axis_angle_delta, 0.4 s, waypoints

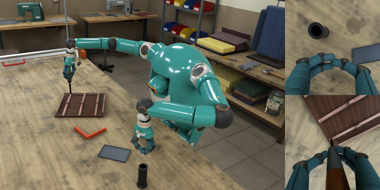R 465 -587 146, 10 -4 -99, 80 60 6, 19, tips 0 -18 143, 12 15 145, -12 20 146. L 433 297 124, 0 0 -100, 45 -89 0, 0, tips 0 5 129, 12 -3 130, -12 -4 130. Base. Camera 951 1044 890, -49 -73 -47, -84 54 5

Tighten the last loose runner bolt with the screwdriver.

right position: 0.0 0.0 -1.5; rotation: 0.33 0.94 -0.08 0.3; gripper: 2.1; thumb: 0.0 -0.2 0.0; index: 0.0 0.2 0.0; middle: 0.0 0.2 0.0
left position: 0.2 -0.2 -0.1; rotation: -0.53 -0.62 -0.58 0.4; thumb: 0.0 -0.1 -0.1; index: 0.0 0.0 0.0; middle: 0.0 0.1 -0.1
base: 0.0 0.0 0.0
